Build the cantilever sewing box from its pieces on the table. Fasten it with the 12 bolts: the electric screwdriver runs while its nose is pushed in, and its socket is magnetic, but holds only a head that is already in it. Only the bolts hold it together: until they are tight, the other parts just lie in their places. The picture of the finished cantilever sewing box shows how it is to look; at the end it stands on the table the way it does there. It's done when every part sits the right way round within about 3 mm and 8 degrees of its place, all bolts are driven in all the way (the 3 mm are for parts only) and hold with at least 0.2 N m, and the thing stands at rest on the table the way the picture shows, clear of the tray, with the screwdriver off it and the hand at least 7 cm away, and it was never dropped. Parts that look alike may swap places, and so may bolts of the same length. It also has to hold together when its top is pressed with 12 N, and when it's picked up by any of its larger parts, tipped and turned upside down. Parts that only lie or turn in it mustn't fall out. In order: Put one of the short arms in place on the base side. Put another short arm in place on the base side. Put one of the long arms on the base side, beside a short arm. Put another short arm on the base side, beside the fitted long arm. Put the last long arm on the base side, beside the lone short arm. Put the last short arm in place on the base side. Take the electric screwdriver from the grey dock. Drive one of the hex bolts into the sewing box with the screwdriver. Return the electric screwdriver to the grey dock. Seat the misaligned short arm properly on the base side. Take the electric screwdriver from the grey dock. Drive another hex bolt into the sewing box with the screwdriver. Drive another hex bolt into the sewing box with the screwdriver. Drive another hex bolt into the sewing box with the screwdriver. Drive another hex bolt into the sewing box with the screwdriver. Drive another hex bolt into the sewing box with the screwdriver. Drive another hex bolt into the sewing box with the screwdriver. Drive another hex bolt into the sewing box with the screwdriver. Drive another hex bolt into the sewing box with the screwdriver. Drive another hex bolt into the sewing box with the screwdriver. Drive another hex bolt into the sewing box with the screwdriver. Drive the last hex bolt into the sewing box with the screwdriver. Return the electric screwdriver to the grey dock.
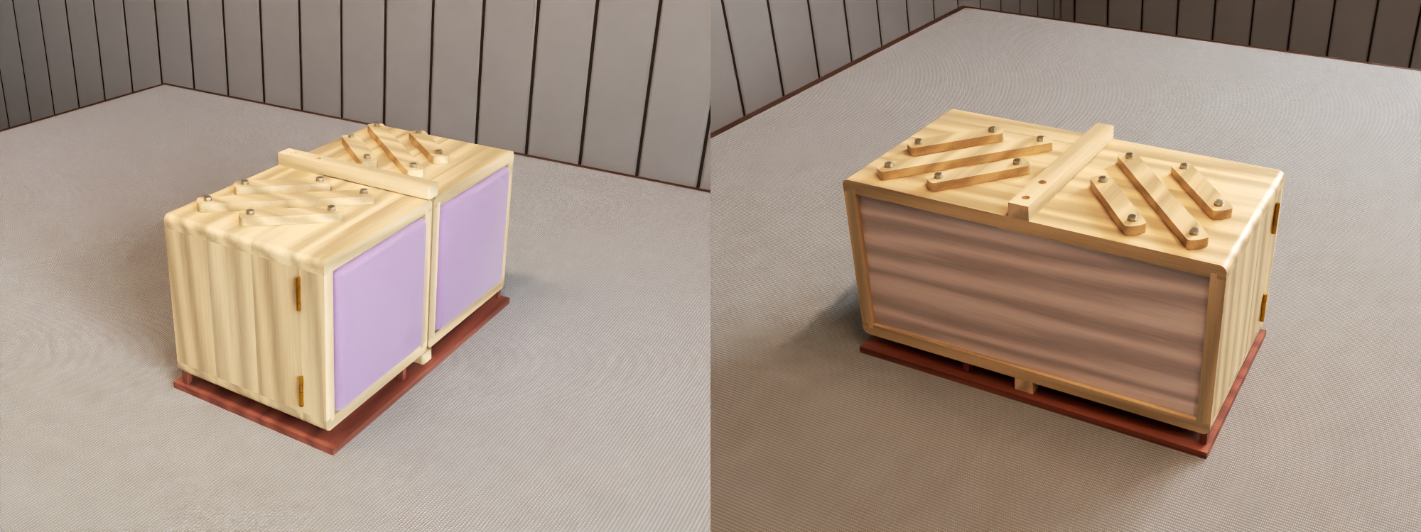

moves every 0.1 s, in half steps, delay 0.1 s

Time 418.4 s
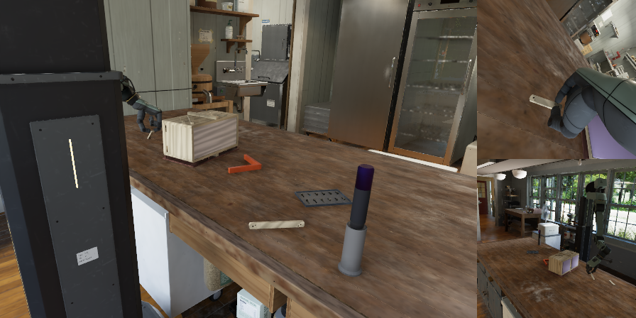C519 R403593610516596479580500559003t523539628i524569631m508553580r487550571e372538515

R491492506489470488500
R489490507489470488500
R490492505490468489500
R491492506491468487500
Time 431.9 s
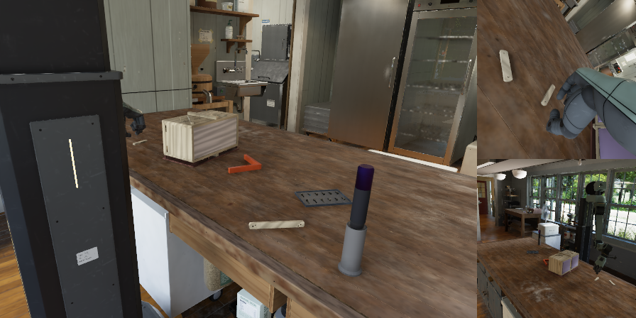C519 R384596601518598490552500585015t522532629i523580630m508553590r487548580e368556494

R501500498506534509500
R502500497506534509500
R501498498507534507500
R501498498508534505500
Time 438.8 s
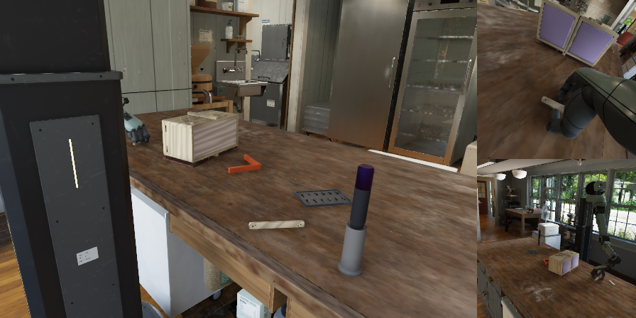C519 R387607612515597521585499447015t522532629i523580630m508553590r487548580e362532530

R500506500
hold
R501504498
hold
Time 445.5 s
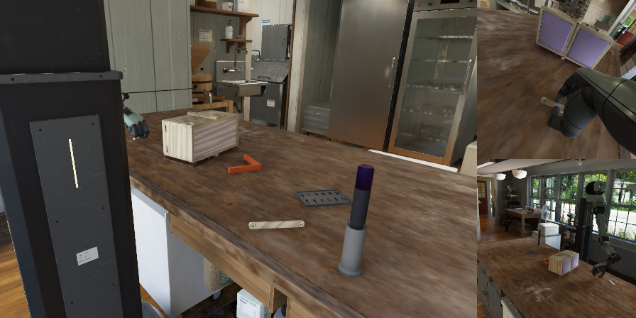C519 R388600612514597522585499447003t523539629i525568631m508554576r487552568e362534528

R543442499500492500500
R552434500502490501500
R554430501503490499500
R555428499501490498500
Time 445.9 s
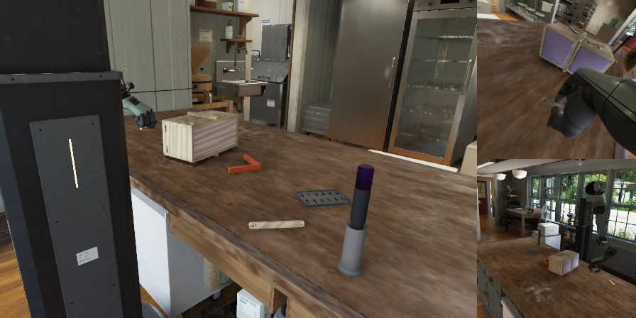C519 R398586612512596524588501453003t523539629i525568631m508554576r487552568e367538524

R553428498500490500500
R552428500500490500500t501505498
R552430500501490498500
R551430501503490499500
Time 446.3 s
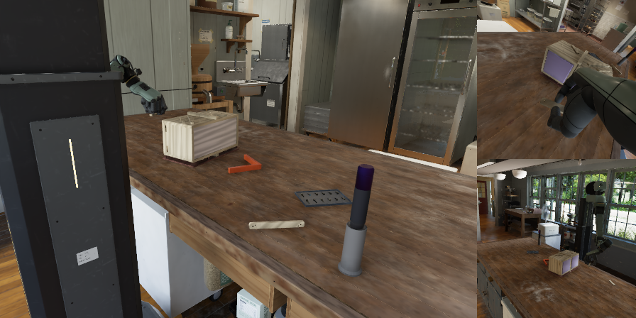C519 R410570612510596525592501460003t523539629i525568631m508554576r487552568e372539523

R552432497502490501500
R556442490500490500500
R559456480500488500500
R563472471502486501500
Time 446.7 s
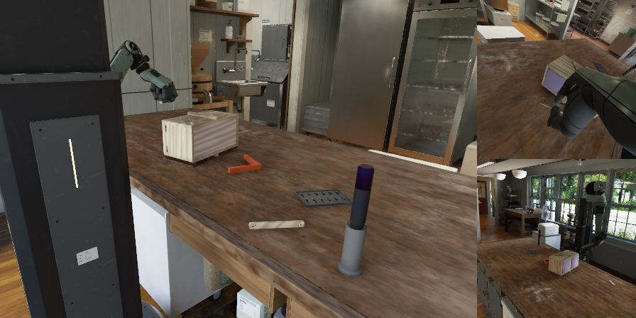C519 R422557611507596526595502468003t523539629i525568631m508554576r487552568e378538524

R567486461503486499500
R566494454503484499500
R568496448502482501500
R571498447502484501500
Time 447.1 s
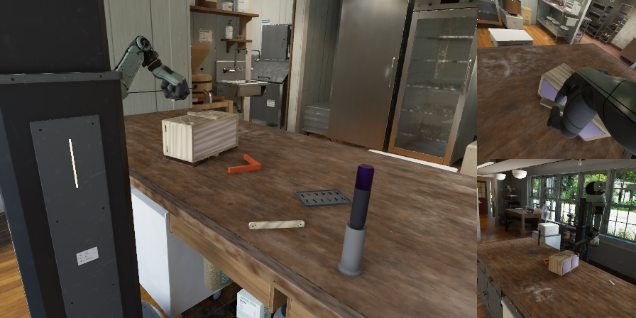C519 R436553601503596528598503480003t523539629i525568631m508554576r487552568e385543517

R571498447502484501500
R567500445502484501500
R563502440502484501500
R556502436502484501500
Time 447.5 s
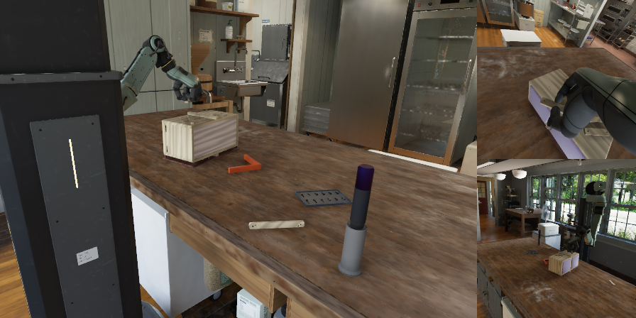C519 R450553591498596529600505492003t523539629i525568631m508554576r487552568e393547508

R546506430502484501500
R536510423502484501500
R529512419500484500500
R527512415500484500500
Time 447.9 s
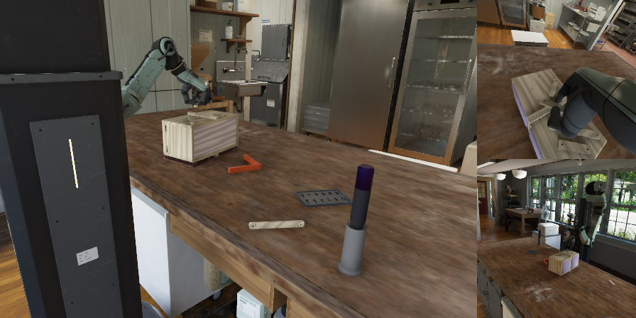C519 R461555573493595530600506506003t523539629i525568631m508554576r487552568e397552496

R525514414502484501500
R524514416501486503500
R522512424501488503500
R515508446499490502500
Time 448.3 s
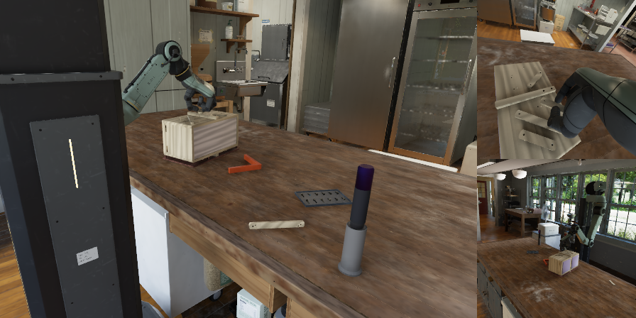C519 R466558555488595529598507518003t523539629i525568631m508554576r487552568e397557483

R508504468500494500500
R504500486
hold
R499500502497500501500
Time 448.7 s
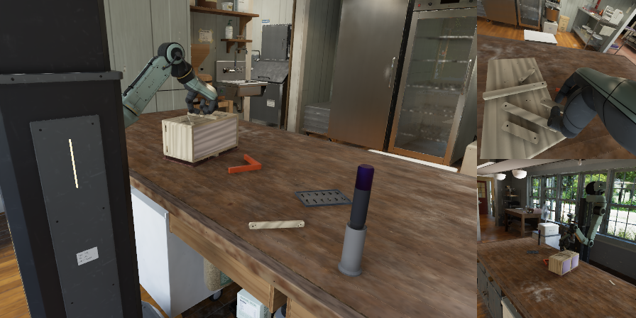C519 R468559548486595529597507522003t523539629i525568631m508554576r487552568e396558478

R499500502
R500500500500500500500
hold
hold
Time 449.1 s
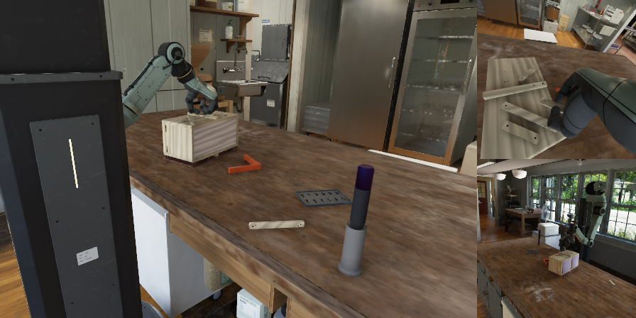C519 R468559548486595529597508522003t523539629i525568631m508554576r487552568e397558478

hold
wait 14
Ri500496498
hold
hold
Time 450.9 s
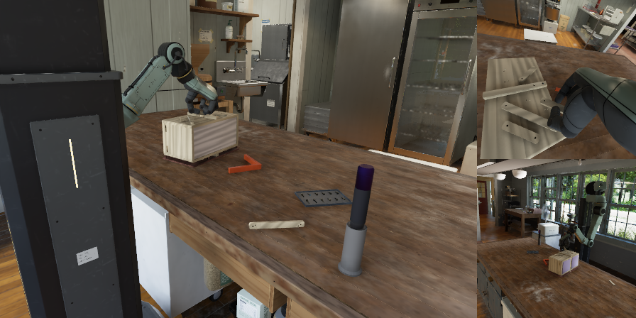C519 R468559548486595529597508522003t523539629i524568631m508554576r487552568e396558478

hold
Rt500505498
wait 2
Ri501496498
hold
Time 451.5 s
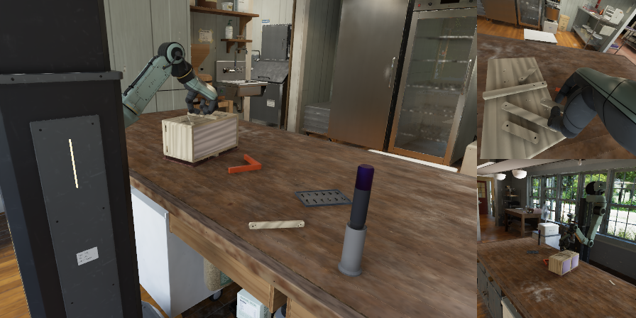C519 R468559548486595529597508522003t523539629i524568631m508554576r487552568e396558478

hold
hold
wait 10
R501500503t500504498i500497498
R497500508m500500501r500499500
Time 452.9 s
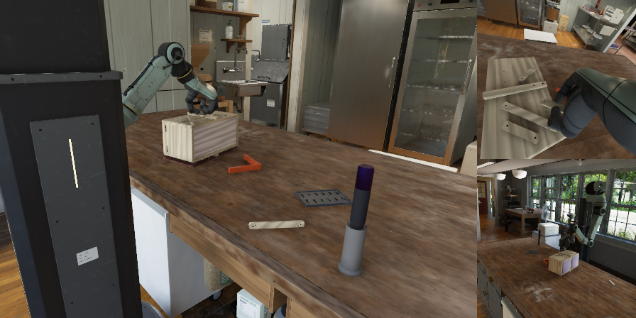C519 R468559548486595529597508522003t523539629i525568631m508554576r487552568e396558478

R495504516r500499501
R493508526m500500502
R490512534t501503499r500499502
R489512536m500499502
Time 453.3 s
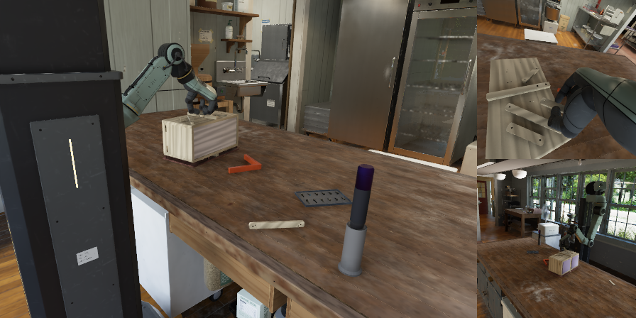C519 R467560552486595529597508522003t523539628i524569631m508554577r487551568e396558479

R491512530
R493512522i500497499
R496512514r500500501
R497508508m500500501
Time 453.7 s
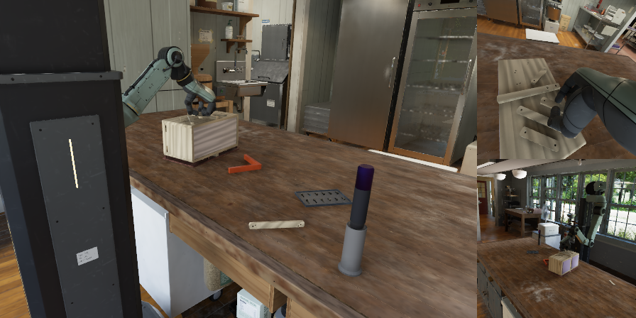C519 R465562559486595528597508522003t523539629i524569631m508553579r487550570e396557482

R499504502
hold
hold
hold
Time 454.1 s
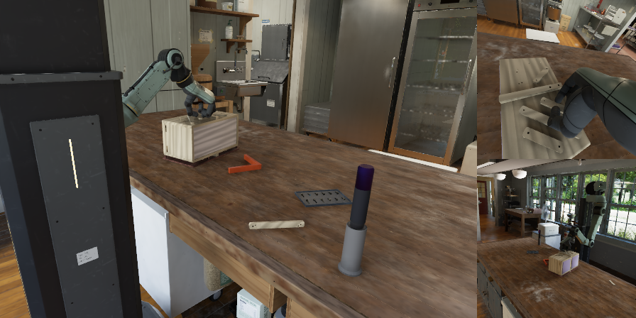C519 R465564560486595529597508522002t523539629i524569631m508553580r487550571e395557482

R500500500
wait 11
Rt500503498
hold
hold
Rt500503499
hold
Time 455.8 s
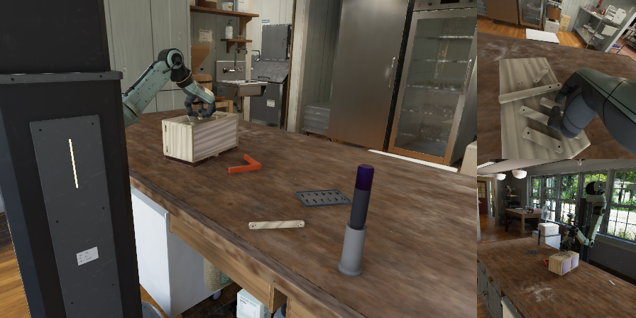C519 R465564560486595529597508522002t523539628i524569631m508553580r487550571e395557482

hold
hold
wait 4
R500504500
R500512500e500512500
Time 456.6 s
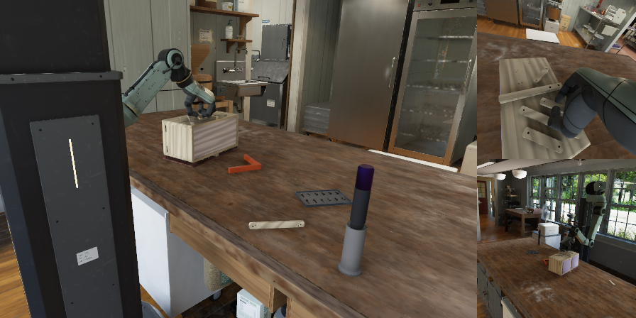C519 R465564560486595529597508522002t523539628i524569631m508553580r487550571e395557482

R500512500
hold
hold
hold
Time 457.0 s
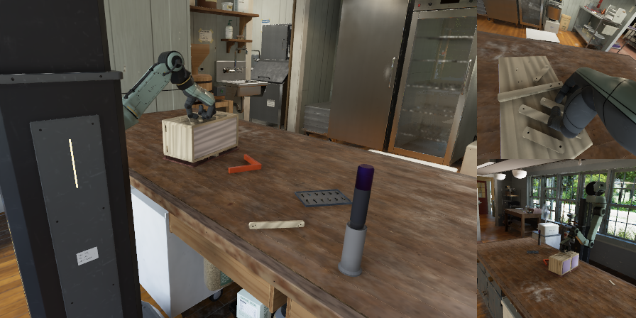C519 R465566560486595529597508522002t523539628i524569631m508553580r487550571e395559481

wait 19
Rt500502499i500498499
Rt500501500i500499500
Rt500499500i500501500
hold
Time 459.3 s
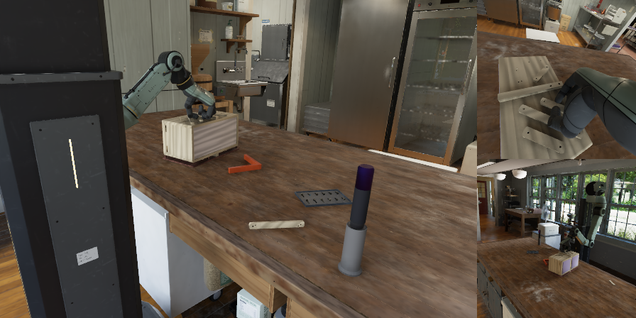C519 R465566560486595529597508522003t523539629i524569631m508553580r487550571e395559481

Rt500498500
Rt500497500i499505500m500500503r500499503
Rt500497500i499506499m500499506r500498506
Rt500499500m500500507r500499506
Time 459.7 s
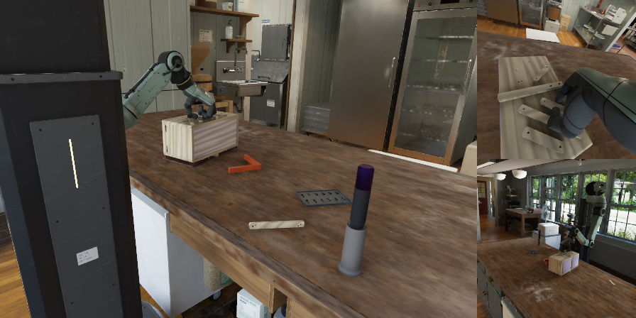C519 R465566560486595529597508522007t523536628i524572631m508553581r487550572e395559481

Rt500501500m500500506r500499505
Ri500501500r500500503
Rm500500502
Rr500500501
Rm500500501
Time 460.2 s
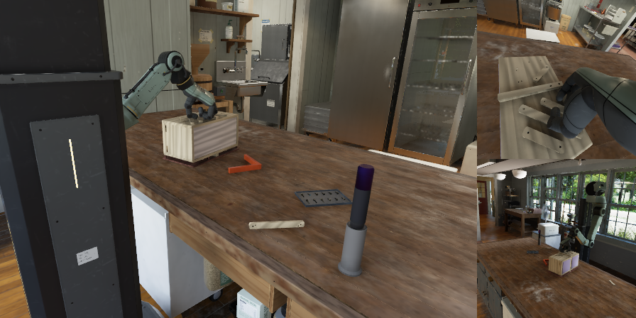C519 R465566560486595529597508522008t523537628i524576630m508552589r487549579e395559481

R500494500r500500501
R498490499
R495488497
R490488496
R483490497
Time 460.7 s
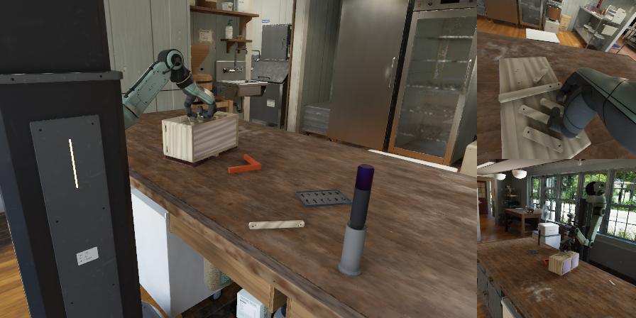C519 R464564559486595529597508522008t523537628i524576630m508552589r487549580e395559482

R477496495
R479500496
R484504499500498500500
R491508499
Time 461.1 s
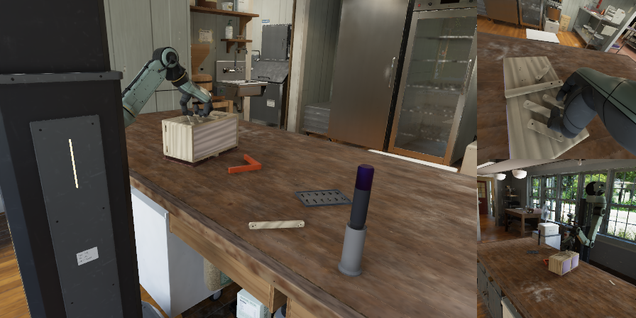C519 R460563558486595529597507522008t523537628i524576630m508552589r487549580e393560481

R498510499
R501508498
R500506500
hold
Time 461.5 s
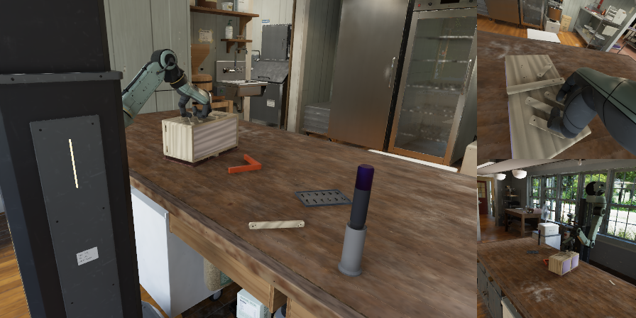C519 R459564558486595529597507523008t523537628i524576630m508552589r487549580e392560480

hold
R500502500
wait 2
Ri500500501
hold
R498504499
Ri499500501
hold
Ri499501501
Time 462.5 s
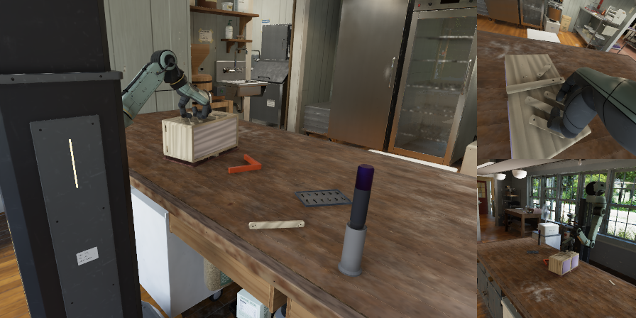C519 R459565558486595529597507523008t523537628i524575630m508552589r487549580e392560479

hold
Ri500501500
hold
hold
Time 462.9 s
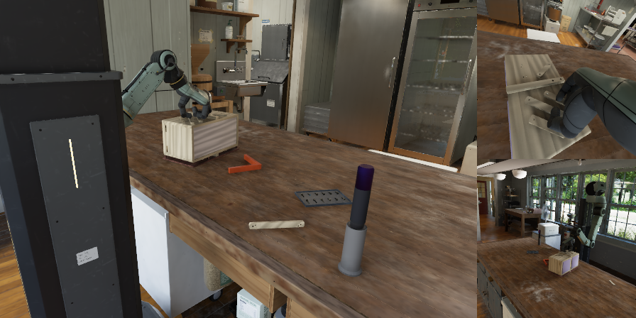C519 R459565558486595529597507522007t523537628i524575630m508552589r487549580e392560479

R499498502
R501492503
R505480496
R510470485499500497500
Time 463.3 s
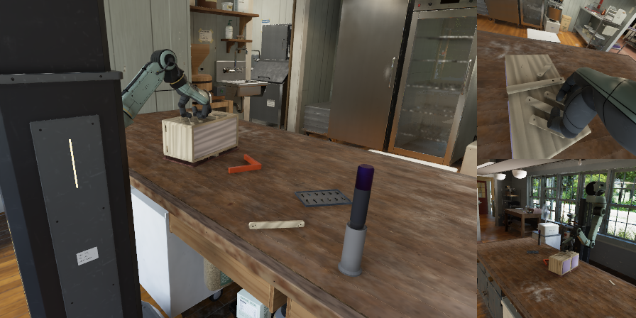C519 R459564558486595529597507522008t523537628i524576631m508552589r487549580e392560480

R522468464497500493500
R533470447495500490500t500499500i500501500
R533478450495500490500
R522488464495500492500
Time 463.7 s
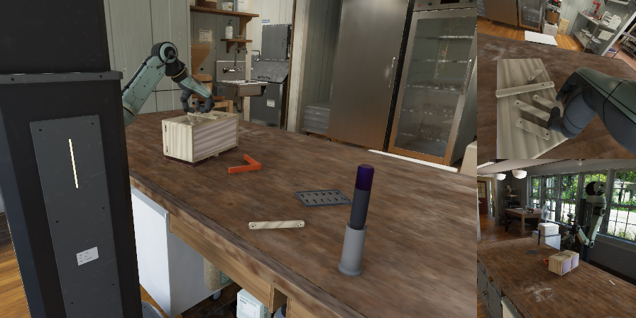C519 R464557551491596527597503522008t523537628i524576631m508552589r487549580e395560480

R511494483
R503498495
hold
hold
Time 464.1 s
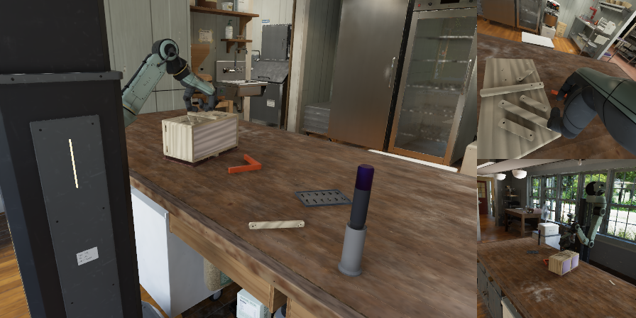C519 R467556546494597525597500522009t522536628i524577631m508552589r487549580e395560478

hold
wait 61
R502500497t500499500
R505500489500506500500
R509500478500514500500t500497500i500502500
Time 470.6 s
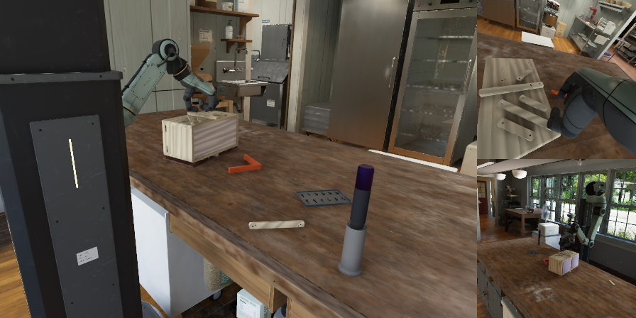C519 R468556545494597525598500522009t522536628i524577631m508552589r487549580e395560478

R519502462501522503500
R525502449501530506500i500502500
R530500441501534506500i500502500
R529500438501534506500
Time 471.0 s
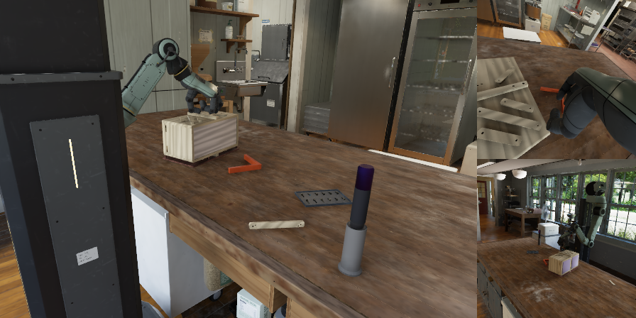C519 R472556536496596527600503503013t522533628i524579631m508552589r487549580e395560477

R529500438501534506500
R529504443501534506500
R527518449501532506500
R523536451500530504500
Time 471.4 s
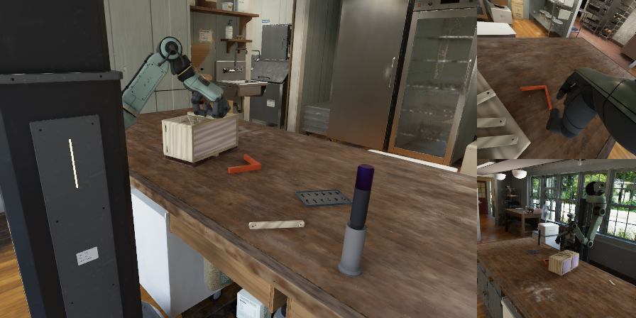C519 R479557523500596529597507477014t522533628i524580631m508552589r487549580e397560475

R521558459501524503500
R517576466502520501500
R515590469502520501500
R514596471502518501500
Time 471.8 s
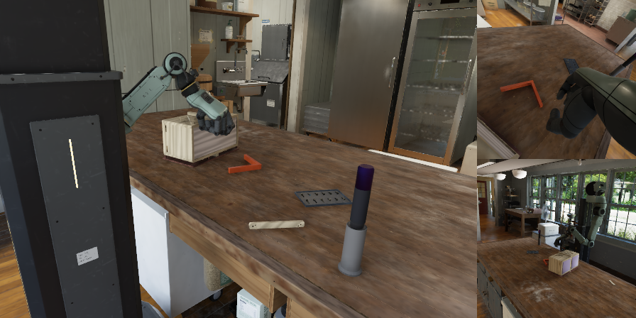C519 R483571514502595530591511460014t522533628i524580631m508552589r487549580e392562470

R515594472502516501500
R516584475500516500500
R511560483500512500500t500499500
R505536489500506500500
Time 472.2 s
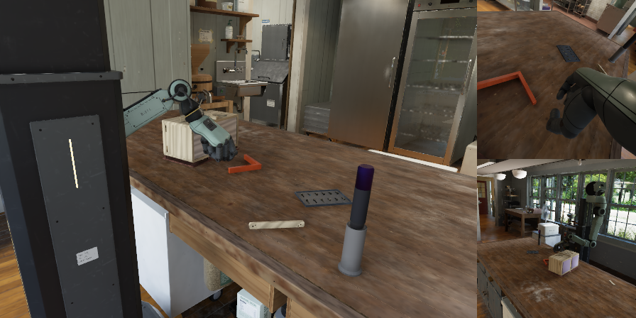C519 R486590508504595531585512449014t522533628i524580631m508552589r487549580e386564465

R501516494
hold
hold
hold
hold
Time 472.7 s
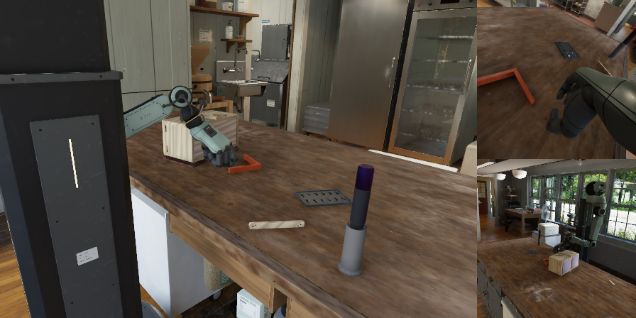C519 R487594507505595531584512448014t522533628i524580631m508552589r487549580e384564464

hold
R500500500500502500500 B500500497
R503500495 B500500490
R510498485500504500500 B500500480
R515498476500506500500 B500500471
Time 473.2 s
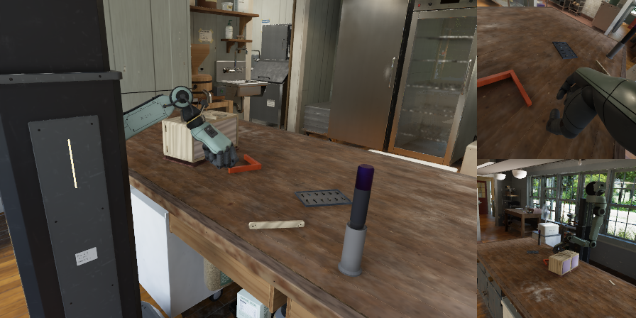C519 R489594504506595530583512445014t522533628i524580631m508552589r487549580e385564464

R515500472500508500500 B500500463
R512500472500508500500 B500500456
R511500474500506500500 B500500450
R510500476500506500500 B500500445
